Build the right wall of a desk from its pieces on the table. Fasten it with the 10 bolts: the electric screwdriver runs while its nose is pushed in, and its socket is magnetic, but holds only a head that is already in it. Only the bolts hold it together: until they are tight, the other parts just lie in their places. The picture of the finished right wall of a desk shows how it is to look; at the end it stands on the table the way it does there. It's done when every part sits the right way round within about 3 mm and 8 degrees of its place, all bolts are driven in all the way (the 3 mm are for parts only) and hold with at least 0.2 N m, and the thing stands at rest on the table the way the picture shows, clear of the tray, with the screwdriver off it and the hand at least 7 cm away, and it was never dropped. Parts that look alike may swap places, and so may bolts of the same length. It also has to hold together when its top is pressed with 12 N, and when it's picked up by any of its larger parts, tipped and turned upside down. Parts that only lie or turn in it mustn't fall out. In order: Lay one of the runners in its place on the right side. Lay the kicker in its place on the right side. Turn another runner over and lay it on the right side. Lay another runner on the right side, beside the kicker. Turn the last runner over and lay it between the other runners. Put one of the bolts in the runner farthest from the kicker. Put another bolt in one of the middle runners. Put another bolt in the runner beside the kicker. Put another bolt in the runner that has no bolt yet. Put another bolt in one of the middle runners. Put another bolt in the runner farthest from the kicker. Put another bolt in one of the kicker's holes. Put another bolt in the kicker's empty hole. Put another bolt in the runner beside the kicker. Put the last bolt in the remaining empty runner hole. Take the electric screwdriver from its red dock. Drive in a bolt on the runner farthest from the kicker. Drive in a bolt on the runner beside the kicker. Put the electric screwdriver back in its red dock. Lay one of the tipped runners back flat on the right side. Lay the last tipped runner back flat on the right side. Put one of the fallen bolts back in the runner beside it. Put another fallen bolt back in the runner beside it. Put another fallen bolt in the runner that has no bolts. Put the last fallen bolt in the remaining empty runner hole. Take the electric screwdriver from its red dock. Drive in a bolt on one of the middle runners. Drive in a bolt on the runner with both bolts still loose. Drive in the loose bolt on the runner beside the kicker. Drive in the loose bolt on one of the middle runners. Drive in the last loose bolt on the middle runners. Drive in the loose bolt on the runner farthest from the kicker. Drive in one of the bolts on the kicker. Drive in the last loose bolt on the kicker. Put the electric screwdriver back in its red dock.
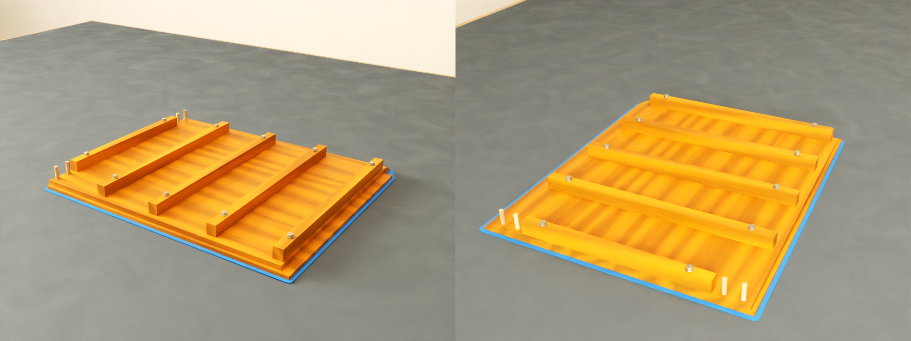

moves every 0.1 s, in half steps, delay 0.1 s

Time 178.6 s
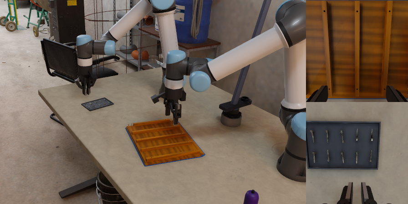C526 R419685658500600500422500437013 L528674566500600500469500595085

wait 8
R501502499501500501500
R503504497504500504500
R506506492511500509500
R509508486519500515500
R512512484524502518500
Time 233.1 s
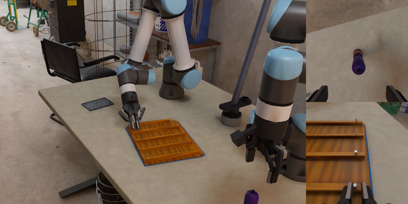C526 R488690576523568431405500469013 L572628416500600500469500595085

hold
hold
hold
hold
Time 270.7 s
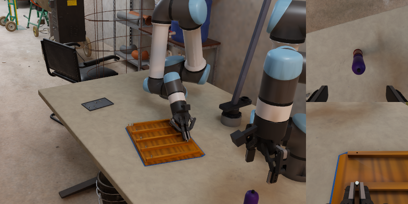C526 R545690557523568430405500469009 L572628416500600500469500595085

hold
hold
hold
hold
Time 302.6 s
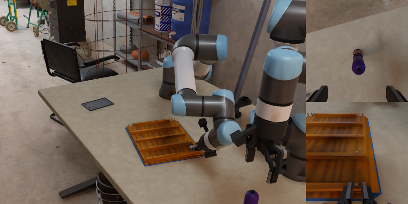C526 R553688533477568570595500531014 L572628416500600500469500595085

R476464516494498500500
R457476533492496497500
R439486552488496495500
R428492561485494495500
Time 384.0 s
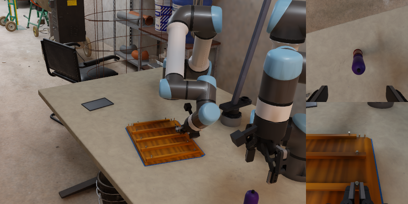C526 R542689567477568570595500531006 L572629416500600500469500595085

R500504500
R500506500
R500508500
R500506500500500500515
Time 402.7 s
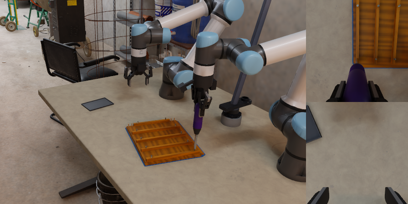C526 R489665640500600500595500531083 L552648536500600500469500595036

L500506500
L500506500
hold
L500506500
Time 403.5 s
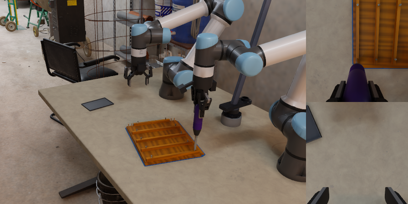C526 R489665640500600500595500531083 L552649536500600500469500595036

hold
L500506500
L500506500
L500508500
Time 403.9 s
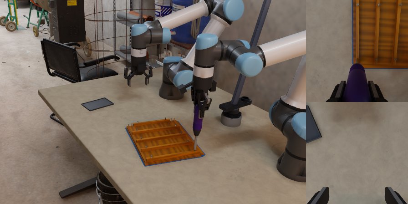C526 R489665640500600500595500531083 L552649536500600500469500595036

hold
hold
hold
hold
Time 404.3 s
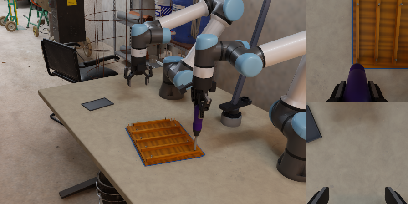C526 R489665640500600500595500531083 L552650536500600500469500595036

L500508500
L501510499
L501506499
hold
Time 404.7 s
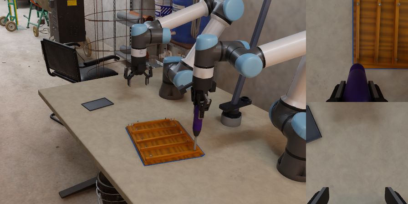C526 R489665640500600500595500531083 L552650536500600500469500595036

hold
L501508501
hold
L500508500
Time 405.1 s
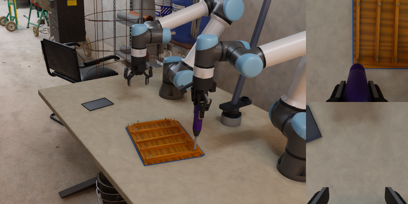C526 R489665640500600500595500531083 L552650536500600500469500595036

hold
hold
hold
hold
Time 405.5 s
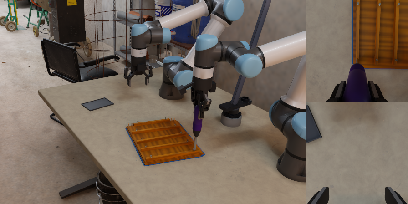C526 R489665640500600500595500531083 L552650536500600500469500595036

L503508500
hold
hold
L500508500
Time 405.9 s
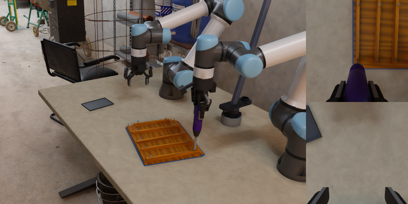C526 R489665640500600500595500531083 L552650536500600500469500595036

hold
hold
hold
hold
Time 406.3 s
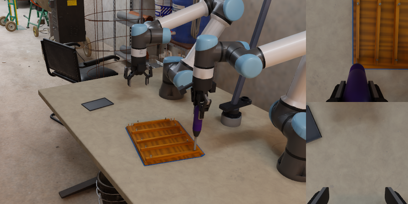C526 R489665640500600500595500531083 L552650536500600500469500595036

hold
hold
L501508499
hold
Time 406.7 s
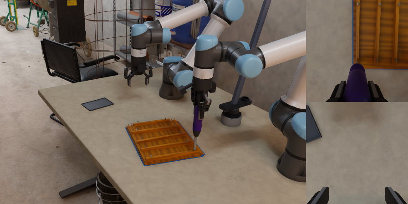C526 R489665640500600500595500531083 L552650536500600500469500595036

hold
L501508501
hold
hold
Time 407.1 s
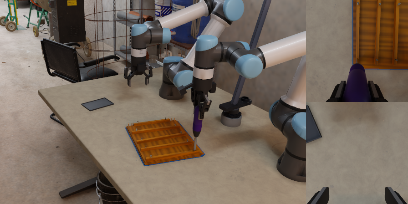C526 R489665640500600500595500531083 L552651536500600500469500595036

hold
hold
L501508499
hold
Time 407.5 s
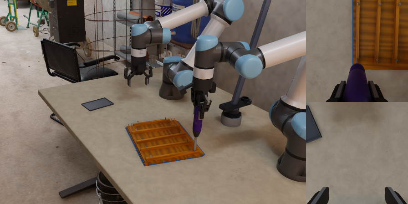C526 R489665640500600500595500531083 L552651536500600500469500595036

hold
hold
L500508500
hold
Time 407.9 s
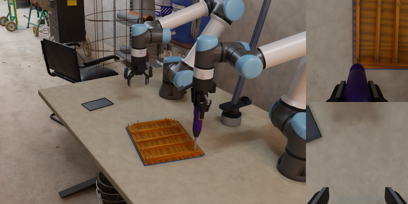C526 R489665640500600500595500531083 L552651536500600501469499595036

hold
hold
hold
L501508499
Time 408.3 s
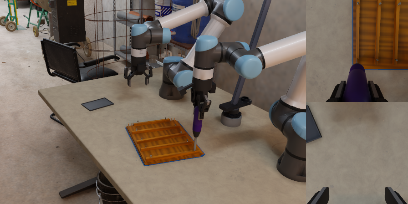C526 R489665640500600500595500531083 L552651536500600500469500595036

hold
hold
hold
hold
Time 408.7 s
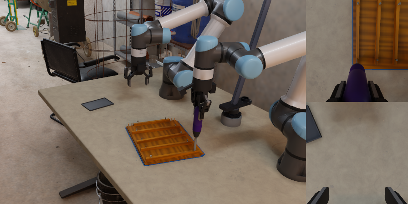C526 R489665640500600500595500531083 L552651536500600501469499595036

L501508501
hold
hold
hold
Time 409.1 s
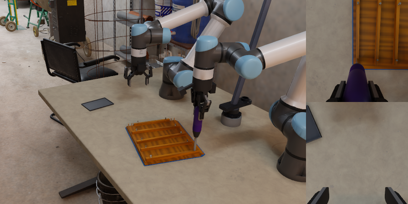C526 R489665640500600500595500531083 L552651536500600500469500595036

L501508499
hold
hold
hold
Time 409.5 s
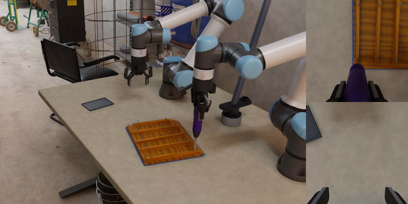C526 R489665640500600500595500531083 L552651536500600501468499595036

hold
hold
hold
hold
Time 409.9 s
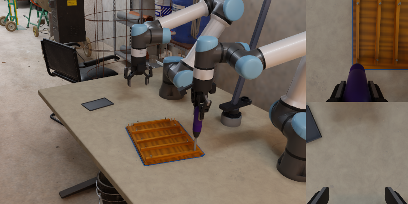C526 R489665640500600500595500531083 L552651536500600501469499595036

hold
hold
hold
hold
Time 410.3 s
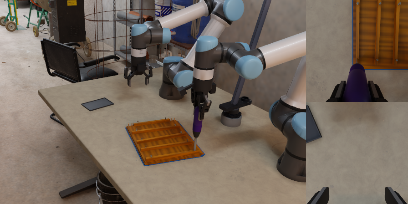C526 R489665640500600500595500531083 L552651536500600501469499595036

hold
hold
hold
hold
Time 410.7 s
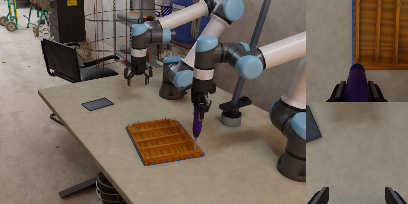C526 R489665640500600500595500531083 L552651536500600501469499595036

hold
hold
hold
hold
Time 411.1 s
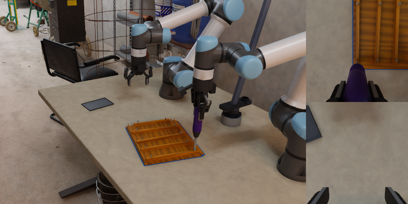C526 R489665640500600500595500531083 L552651536500600501469499595036

hold
hold
hold
hold
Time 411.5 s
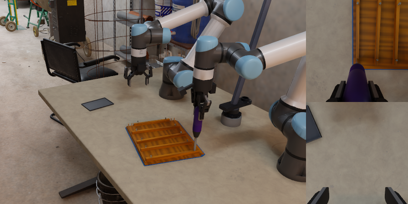C526 R489665640500600500595500531083 L552651536500600501469499595036

hold
hold
hold
hold
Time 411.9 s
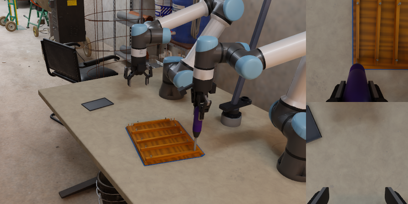C526 R489665640500600500595500531083 L552651536500600501469499595036

hold
hold
hold
hold
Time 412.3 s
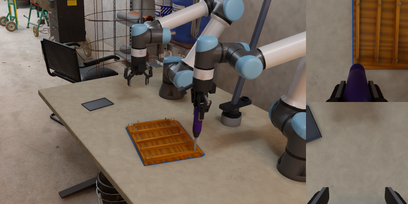C526 R489665640500600500595500531083 L552651536500600501469499595036

hold
hold
hold
hold
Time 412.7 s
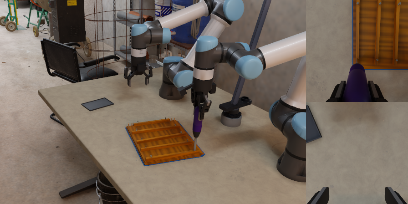C526 R489665640500600500595500531083 L552651536500600501469499595036

hold
hold
hold
hold
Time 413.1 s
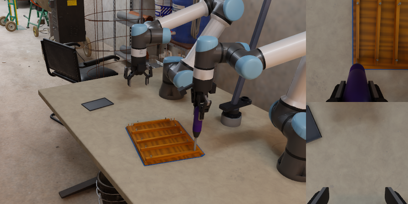C526 R489665640500600500595500531083 L552651536500600501469499595036

hold
hold
hold
hold
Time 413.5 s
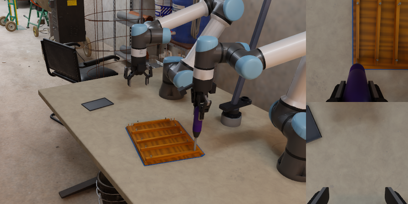C526 R489665640500600500595500531083 L552651536500600501469499595036

hold
hold
hold
hold
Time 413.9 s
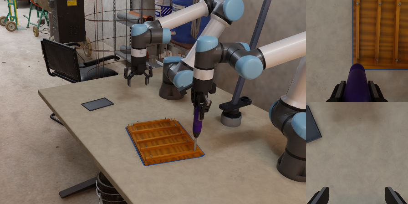C526 R489665640500600500595500531083 L552651536500600501469499595036

hold
hold
hold
hold
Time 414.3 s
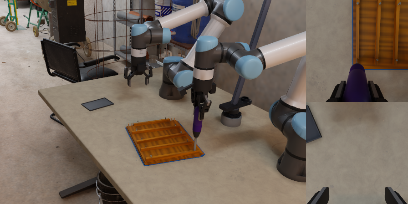C526 R489665640500600500595500531083 L552651536500600501469499595036

hold
hold
hold
hold
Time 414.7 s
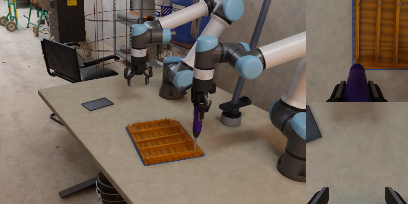C526 R489665640500600500595500531083 L552651536500600501469499595036

hold
hold
hold
hold
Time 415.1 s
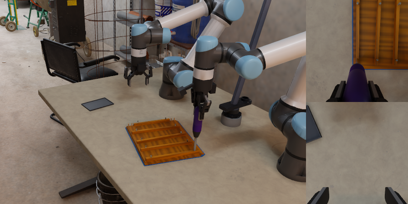C526 R489665640500600500595500531083 L552651536500600501469499595036

hold
hold
hold
hold
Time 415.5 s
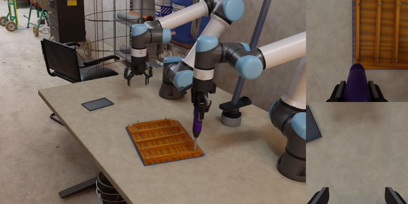C526 R489665640500600500595500531083 L552651536500600501469499595036

hold
hold
hold
hold
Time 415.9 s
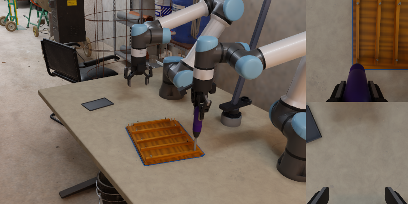C526 R489665640500600500595500531083 L552651536500600501469499595036

hold
hold
hold
hold
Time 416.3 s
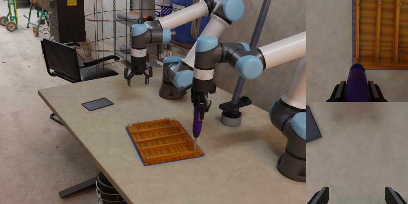C526 R489665640500600500595500531083 L552651536500600501469499595036

hold
hold
hold
hold
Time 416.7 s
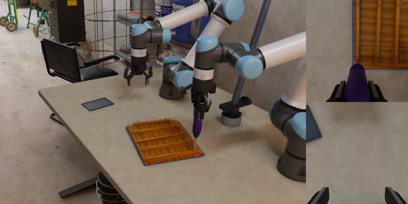C526 R489665640500600500595500531083 L552651536500600501469499595036

hold
hold
hold
hold
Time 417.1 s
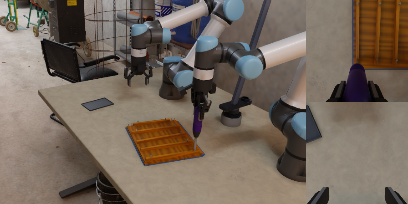C526 R489665640500600500595500531083 L552651536500600501469499595036

hold
hold
hold
hold
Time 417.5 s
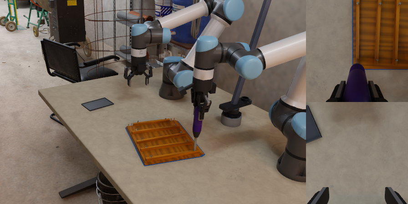C526 R489665640500600500595500531083 L552651536500600501469499595036

hold
hold
hold
hold
hold
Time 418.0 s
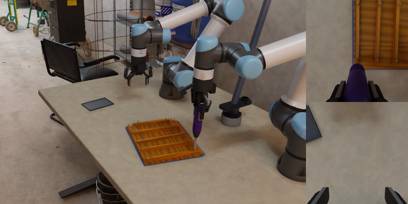C526 R489665640500600500595500531083 L552651536500600501469499595036

hold
hold
hold
hold
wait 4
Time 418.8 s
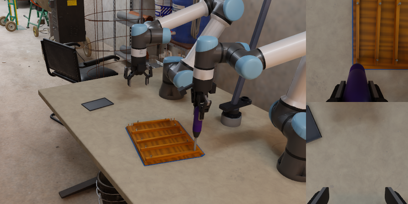C526 R489665640500600500595500531083 L552651536500600501469499595036

hold
hold
hold
hold
hold
